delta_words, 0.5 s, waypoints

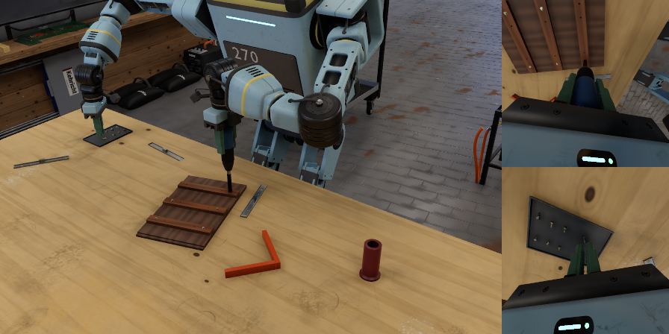R -551 802 1675, 0 100 0, -5 0 -100, 7. L -87 670 1286, 0 100 0, 63 -1 78, 35. Base. Camera 836, -2 50 87, 100 3 0

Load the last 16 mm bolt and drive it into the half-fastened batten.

R down 20 away 1 cw 1 open 2 L up 1 close 35
